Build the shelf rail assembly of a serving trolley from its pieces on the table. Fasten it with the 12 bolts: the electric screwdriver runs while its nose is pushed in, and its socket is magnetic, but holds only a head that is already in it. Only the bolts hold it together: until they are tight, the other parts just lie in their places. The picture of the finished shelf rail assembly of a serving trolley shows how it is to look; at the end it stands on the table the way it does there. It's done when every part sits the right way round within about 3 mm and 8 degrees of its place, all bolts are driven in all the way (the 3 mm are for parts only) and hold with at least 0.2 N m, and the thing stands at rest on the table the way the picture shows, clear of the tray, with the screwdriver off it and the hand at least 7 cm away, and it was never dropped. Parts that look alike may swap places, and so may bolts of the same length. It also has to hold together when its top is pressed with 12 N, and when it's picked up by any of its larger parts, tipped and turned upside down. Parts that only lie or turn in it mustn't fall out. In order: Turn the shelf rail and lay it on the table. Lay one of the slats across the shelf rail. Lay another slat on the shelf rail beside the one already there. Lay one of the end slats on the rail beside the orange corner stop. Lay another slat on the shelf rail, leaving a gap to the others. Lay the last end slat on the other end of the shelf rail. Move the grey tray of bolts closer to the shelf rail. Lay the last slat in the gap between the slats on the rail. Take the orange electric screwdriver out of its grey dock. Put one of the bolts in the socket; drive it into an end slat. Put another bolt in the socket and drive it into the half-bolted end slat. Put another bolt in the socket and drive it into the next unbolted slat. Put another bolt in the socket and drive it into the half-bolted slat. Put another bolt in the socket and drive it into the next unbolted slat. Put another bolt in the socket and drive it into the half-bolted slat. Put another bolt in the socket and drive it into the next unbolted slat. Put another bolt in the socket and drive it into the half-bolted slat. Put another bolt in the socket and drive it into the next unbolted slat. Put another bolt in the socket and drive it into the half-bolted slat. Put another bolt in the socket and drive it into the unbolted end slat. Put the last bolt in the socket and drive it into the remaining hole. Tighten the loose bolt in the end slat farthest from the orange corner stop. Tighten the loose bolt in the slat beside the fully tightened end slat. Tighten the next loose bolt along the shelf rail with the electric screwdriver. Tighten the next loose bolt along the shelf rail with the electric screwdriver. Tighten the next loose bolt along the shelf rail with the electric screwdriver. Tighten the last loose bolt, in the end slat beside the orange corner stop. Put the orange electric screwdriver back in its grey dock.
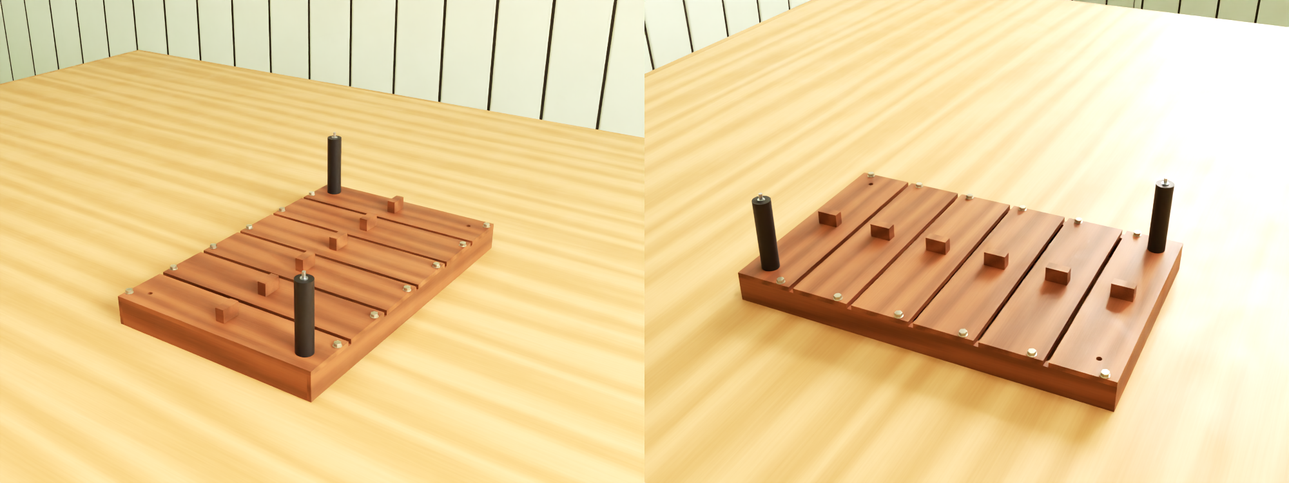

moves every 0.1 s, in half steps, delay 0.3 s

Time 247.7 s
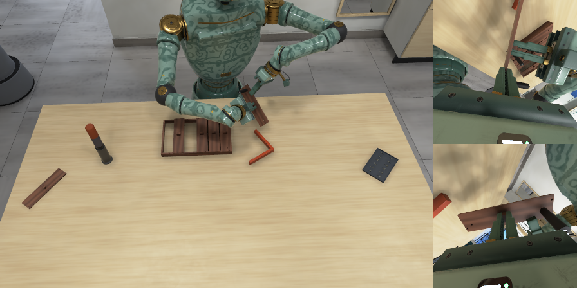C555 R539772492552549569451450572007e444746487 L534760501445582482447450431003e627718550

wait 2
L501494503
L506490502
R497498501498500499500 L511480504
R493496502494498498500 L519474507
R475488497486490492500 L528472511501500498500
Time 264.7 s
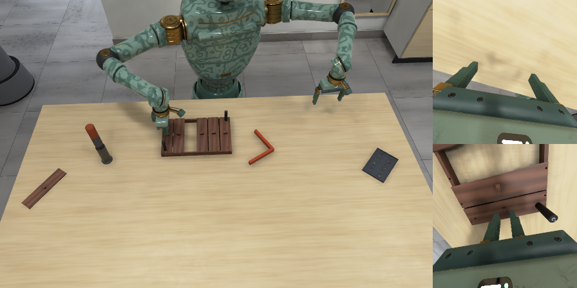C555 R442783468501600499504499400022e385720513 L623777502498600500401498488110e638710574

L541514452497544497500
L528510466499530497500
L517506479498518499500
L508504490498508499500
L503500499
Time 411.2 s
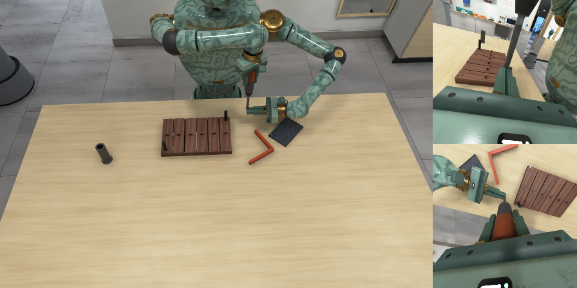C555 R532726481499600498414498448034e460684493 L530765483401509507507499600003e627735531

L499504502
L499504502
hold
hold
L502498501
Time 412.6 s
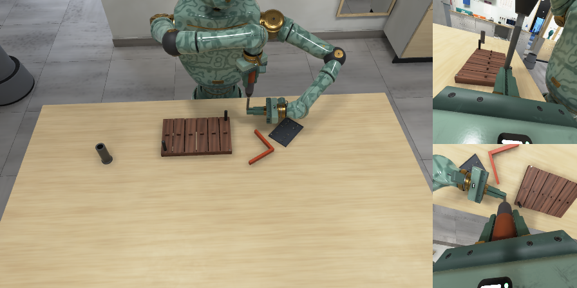C555 R532726481500600498415499448034e460685493 L530766484401508507507499600002e627735531

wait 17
L499498502500500500518
hold
hold
hold
hold
R499494502 L492506499498504495500
R497490501 L480512496497506486500
R488486504 L464522494495512474500e481482456
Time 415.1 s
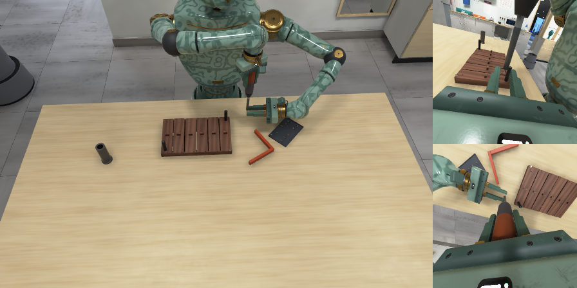C555 R532727481499600498415498448034e460685493 L530766484401508507507499600020e627735531

R477482510 L449530493491516462500
R457486522 L437540490491520451500
R438492531e438504482 L433546491491524447500
R425500537 L439548491491522453500e429456412
R423506538 L449544497491516462500
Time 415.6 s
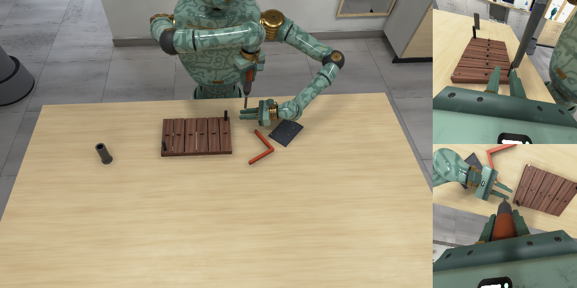C555 R529724482500600498414498448034e458683493 L521772482406530516517501599020e623733522

R427524533 L467542502496510477500
R434532530 L480526501497504490500
R445548530 L491520505
R460556525 L495512502
R478558513
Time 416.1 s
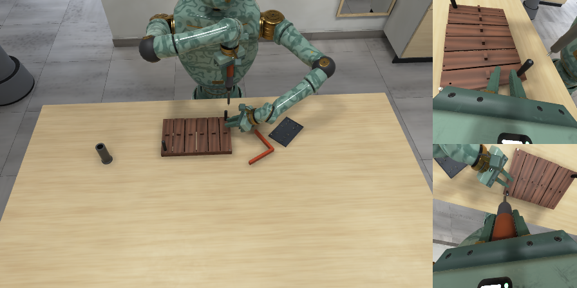C555 R510727491500600498414499448034e439687488 L509784480424559527532499595020e606724503

R493550506
R502542501
R503534499
R503524497
R503514499
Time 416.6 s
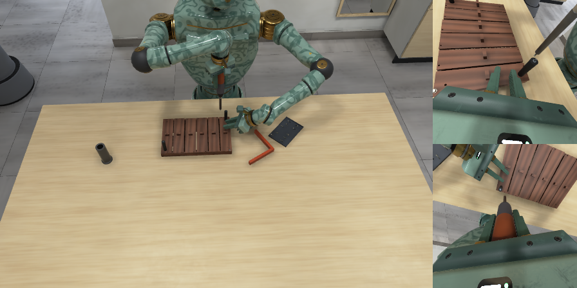C555 R503742495500600498414499448034e431698485 L508786481424560526532499595020e605726502

R502504501
hold
hold
hold
hold
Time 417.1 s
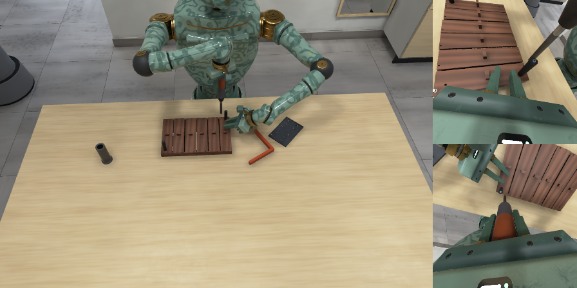C555 R503747494499600498415499448034e431702484 L508786481424560526532499595020e605726502

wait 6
R500500500
R502502494
R501506492
R500506494
R499506497
R500506500
R499506502
R499504502
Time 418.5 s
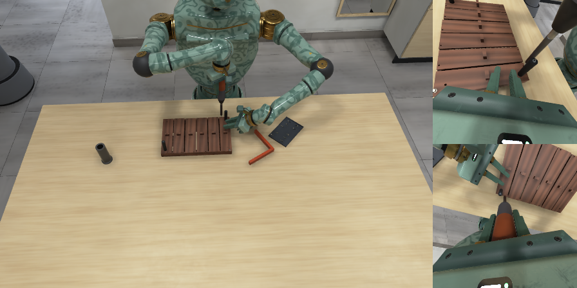C555 R504749492499600498415499448034e431702484 L508786481424560526532499595020e605726502

R500502500
R500502500
R500502500
R499500502498500499500
hold
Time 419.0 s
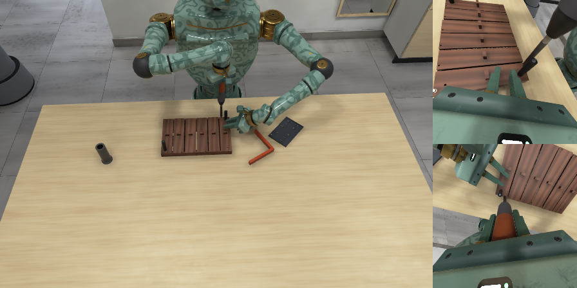C555 R504751492499600498415499448034e431704484 L508786481424560526532499595020e605726502

hold
hold
hold
hold
hold
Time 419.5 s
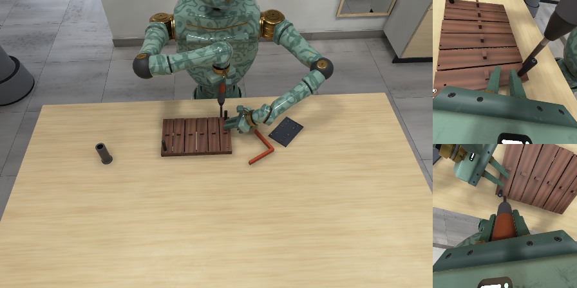C555 R504752492500600498415499448034e431704484 L508786481424560526532499595020e605726502

hold
R499500502
R499502502
R499504502
R501502498
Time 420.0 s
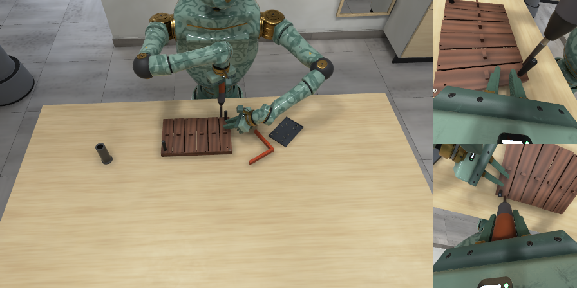C555 R504752492500600498414499448034e431704484 L508786481424560526532499595020e605726502

hold
hold
R502502501
R502502505
R500502506
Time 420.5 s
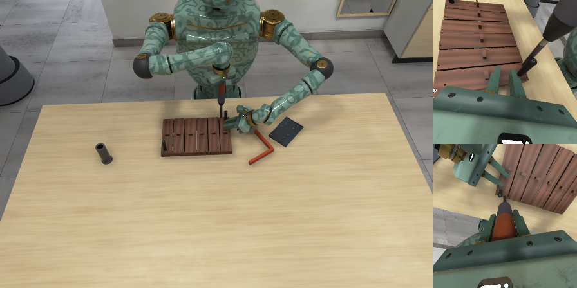C555 R504752492499600498414499448034e431705484 L508786481424560526532499595020e605726502

R496502505
R495502502
R494502498
R497502497
R500502496
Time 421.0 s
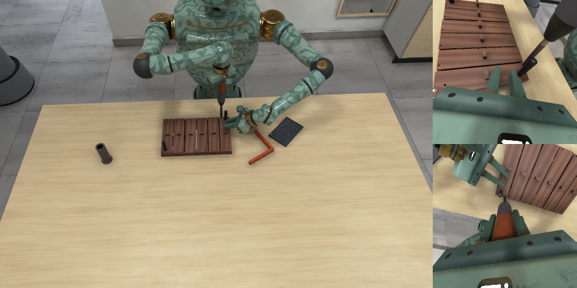C555 R504752493500600497414498448034e431704484 L508786481424560526532499595020e605726502

R503500497
R507500498
R506500500
R501500503
R497502503
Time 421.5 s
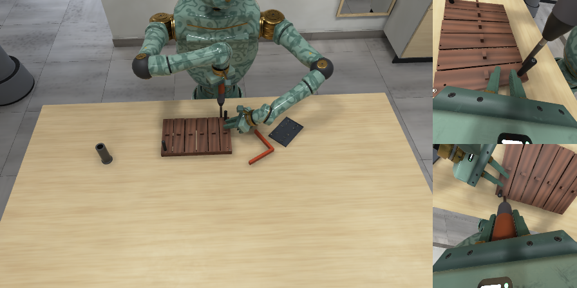C555 R503752492500600499414499448034e430705484 L508786481424560526532499595020e605726502

R497506501
R500510500
R500512500
R499512502
R499510502
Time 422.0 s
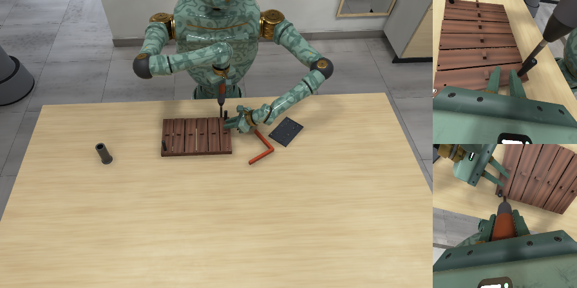C555 R504752492499600498415499448034e431705484 L508786481424560526532499595020e605726502

R500510500
hold
R500510500
hold
R500512500
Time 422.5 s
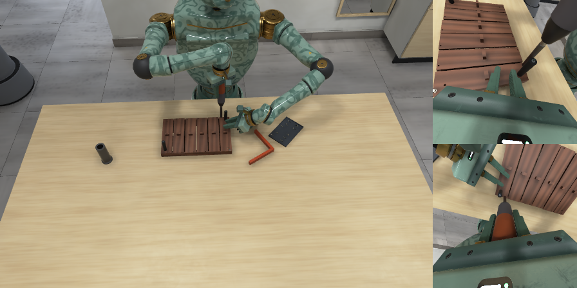C555 R504753492499600498415498448034e431705484 L508786481424560526532499595020e605726502

hold
R500512500
L500500500
hold
R499512502
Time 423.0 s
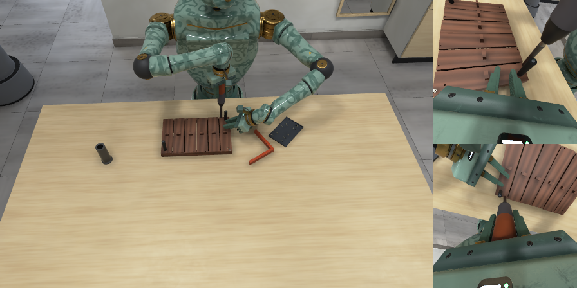C555 R504753492499600498415498448034e431705484 L508786481424560526532499595020e605726502

hold
hold
hold
R500512500
hold
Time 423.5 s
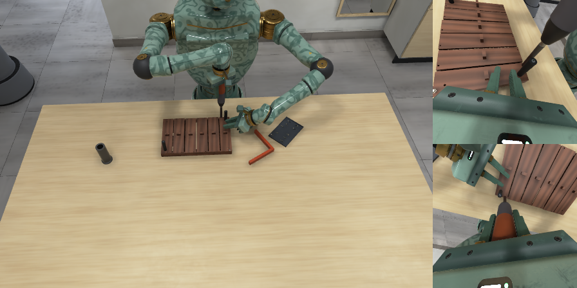C555 R504754493499600497415498448034e431705484 L508786481424560526532499595020e605726502

hold
hold
R501512498
hold
hold
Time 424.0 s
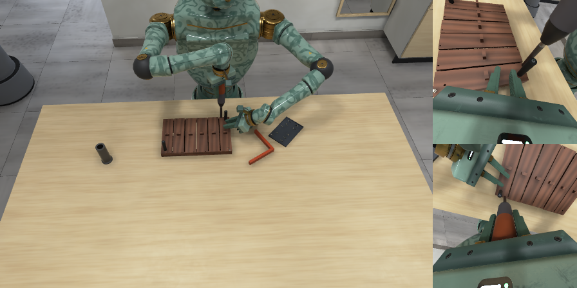C555 R504754493499600497415498448034e431705484 L508786481424560526532499595020e605726502

R500512500
hold
R500512500
hold
R500512500
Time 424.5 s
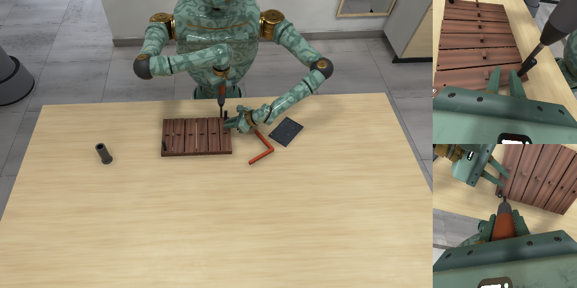C555 R504754492499600498415498448034e431705484 L508786481424560526532499595020e605726502

hold
R500512500
hold
hold
R498512499
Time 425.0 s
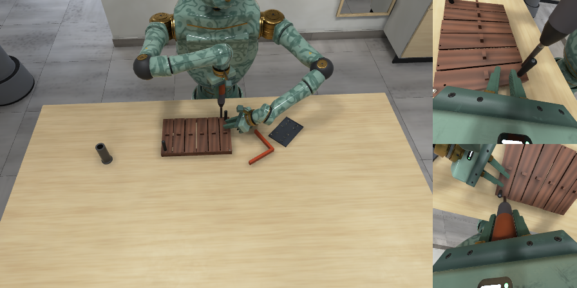C555 R504754492499600498415498448034e431706484 L508786481424560526532499595020e605726502

hold
R500512500
hold
hold
hold
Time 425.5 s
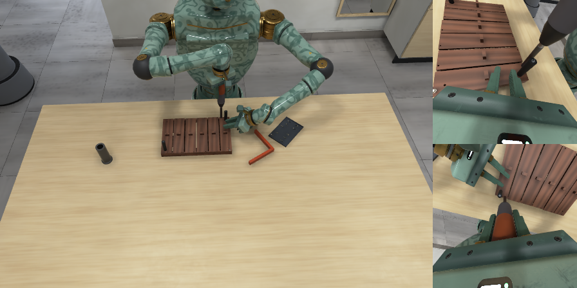C555 R503754492500600498415499448034e430706484 L508786481424560526532499595020e605726502

hold
hold
hold
hold
hold
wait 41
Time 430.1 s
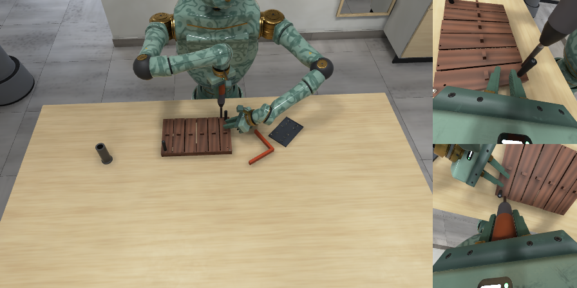C555 R504754492499600498415498448034e431706484 L508786481424560526532499595020e605726502

hold
R500510500 L500502500
R500508500 L502504501
R500506500 L502508501
R500504500 L502510501
R500500500 L500510500
R500498500 L500510500
R500496500 L500508500
R500492500
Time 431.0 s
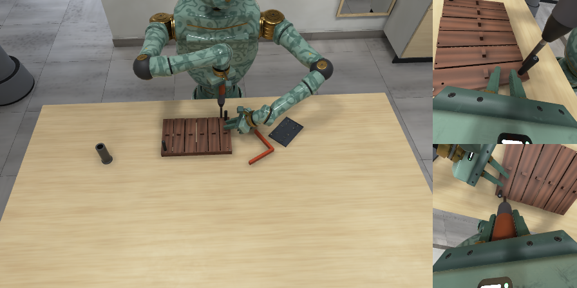C555 R504754492499600498415498448034e431706484 L508788481424560526532499595020e605727502

R500490500
R500482500
R499476502
R499470502
R500464500
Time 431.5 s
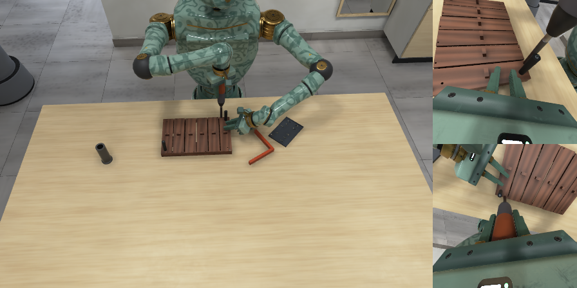C555 R504752492500600498415499448034e431705484 L508789481424559526532499595020e605728502

R501456503 L500502500
R500450504 L500498500
R499446502 L505486498
R499446504 L513472494501500498497
R501446503 L526466493504496495496
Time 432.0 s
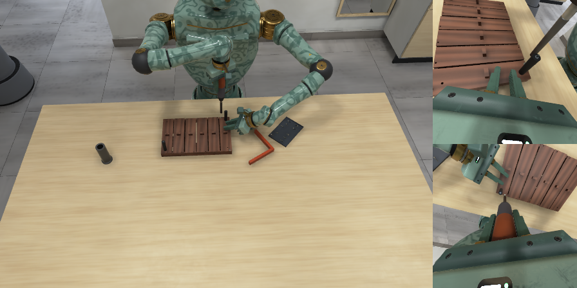C555 R504743493500600498415499448034e431699485 L508789481424559526532499595020e605728502

R504448500 L538470496511490489500
R513456494 L549480496521478480497
R521466491 L557492497531466471500
R529480488 L561502498538456463497e515444512
R536492484 L566510496542446459500
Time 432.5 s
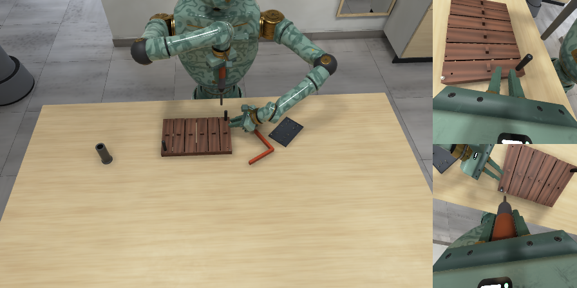C555 R504730492500600498415499448034e432690488 L514782479426562525526492596013e608722504

R543498483 L564512495542442459497
R546498482 L563510497539442462500
R548498482 L563510499535440460505e511472515
R548498482 L565510498533436459500e518492520
R548498482 L567510499531432460500e521500523
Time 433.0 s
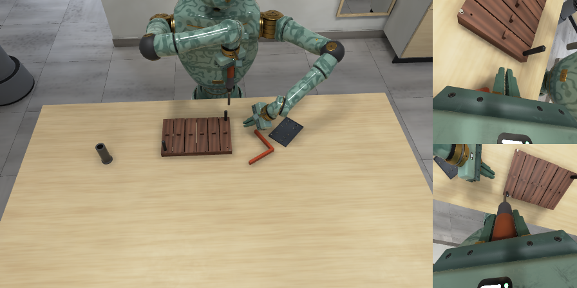C555 R513727488499600498415498448034e440686489 L530783478440577520474458587004e612709507

R546498482 L568510501528430462500e519498523
R541498484 L564510502523430464500e518502520
R536496486 L562510496518430464500
R528496489 L563510493516428465500e513502516
R519496495 L565508493513426467500
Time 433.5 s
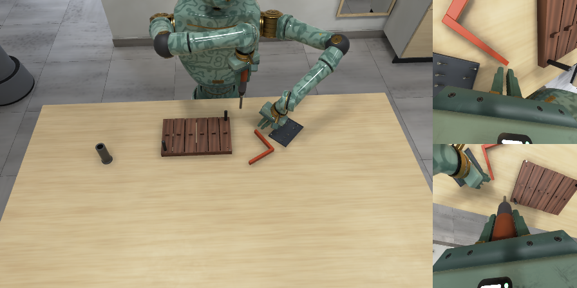C555 R526727483499600498415498448034e453685491 L546785476460591513418458540009e617706513

R511498500 L565508498509424467500e513506516
R504498500 L565510498506422468500
L561510498502426473500
L551506496499436476500
L539504498499452480500
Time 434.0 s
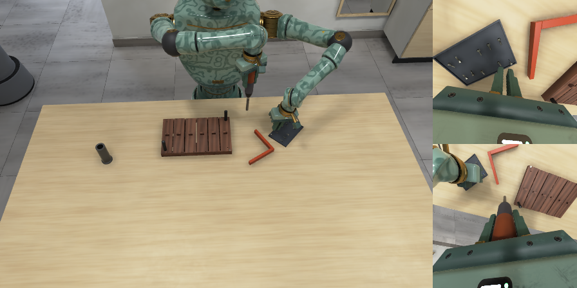C555 R532727481499600498415498448034e460685493 L563789473483598504405485472009e621706518

L527502498499468487500
L515500500498482493500
hold
hold
L499500502500500500500
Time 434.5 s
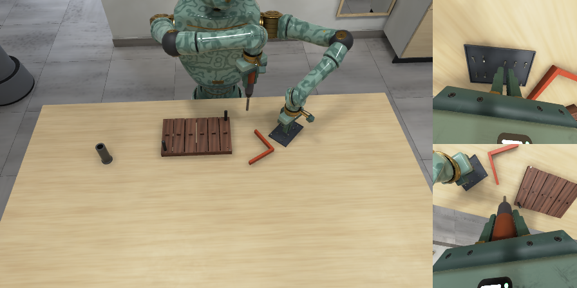C555 R532727480500600498415498448034e460685493 L574791471499600499426499432009e623706520

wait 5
L500498500
hold
hold
hold
hold
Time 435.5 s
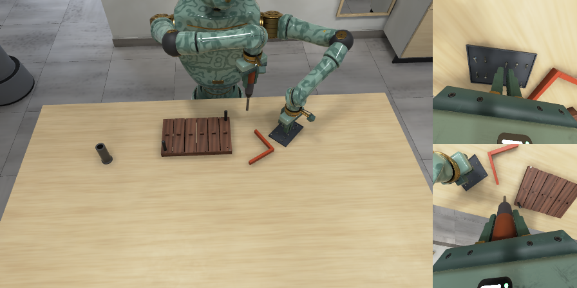C555 R532727480500600498414498448034e460685493 L575791471499600499427499431009e623706520

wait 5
L499502502
L499506502
L499512502
L500516500
L500518500
L499514502
L499510502
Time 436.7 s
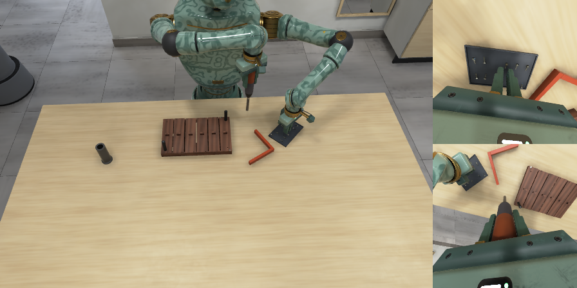C555 R532727480500600498414498448034e460685493 L575793471499600499427499431009e623707520

L499508502e502514501
hold
L500502500e503514503
hold
hold
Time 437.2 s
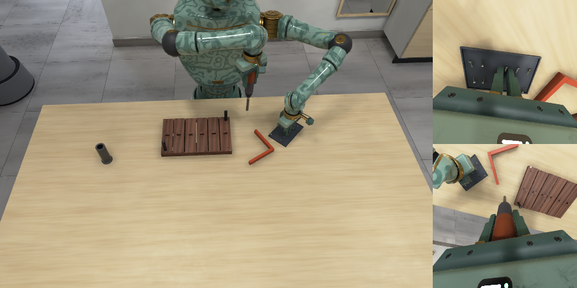C555 R532727480500600498414498448034e460685493 L575796471499600500427499431009e622710519

hold
L499500502500500500491
hold
hold
hold
hold
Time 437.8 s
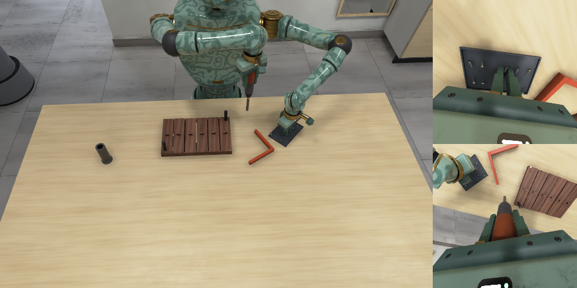C555 R532727481500600498414498448034e460685493 L575796471499600499427499431002e623711520

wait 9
L499498502
L499494502
L497486501499504502500
L493478502500510506500
L486476503499522514500
L477476504498536523500
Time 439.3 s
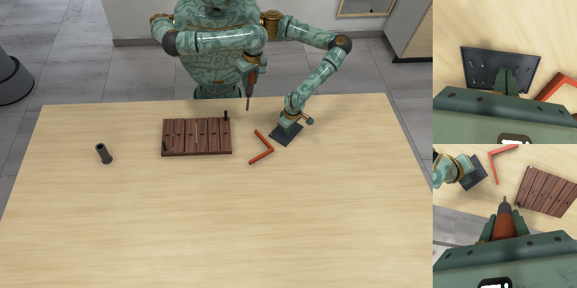C555 R532727480500600498414498448034e460685493 L575796471499600499427499431001e623711520

L470478505494550532500
L465482508489560539500
L464484509486564542500
L464482509481564542500
L465480508477560542500
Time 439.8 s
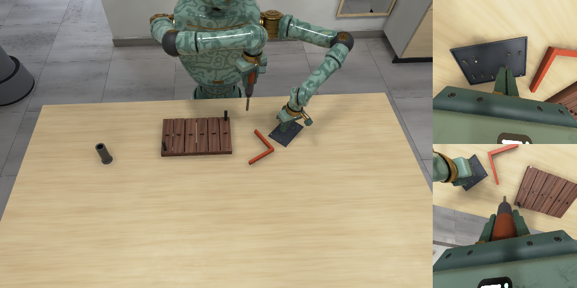C555 R532727480500600498414499448034e460685493 L569789473480598500411481458001e626711524

L465482508473556541500
L465482508469554541500
L464482509463552544500
L464480509459550544500
L465480508455548544500
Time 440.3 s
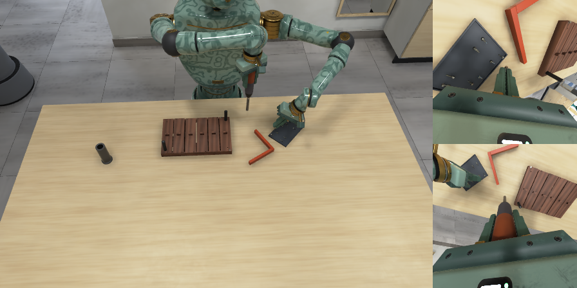C555 R532727481500600498414498448034e460685493 L560784476446584503417446515001e629716531

L465480508452544546500
L465480506447540546500
L467480506446536543500
L469480507447530541500
L468480509444526543500e494528498
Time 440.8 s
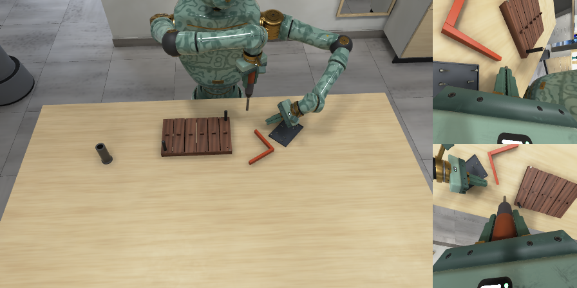C555 R532727480500600498414498448034e460685493 L551779479418557505461438568001e631723534

L468478509439522545500
L469478507443516542500
L467482506449512536500
L461482506462508526500
L455484506476504516500
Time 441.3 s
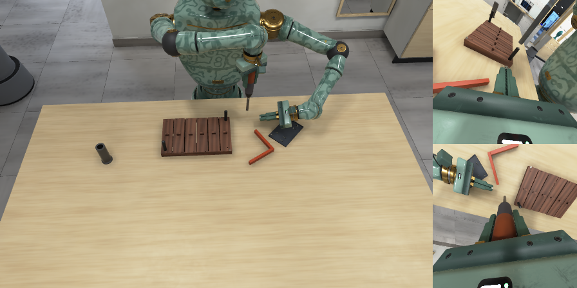C555 R532727480500600498414498448034e460685493 L544774482403524506500475597001e629731534

L455488504488502508500
L460492504
L469496503
L477498504
L488498504
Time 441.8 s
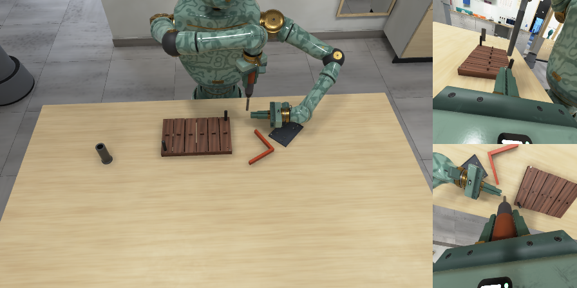C555 R532727480500600498414498448034e460685493 L534771483401508507507500600001e626738532

hold
hold
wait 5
L500498500500500500509
L499496502e501492496
L499492502
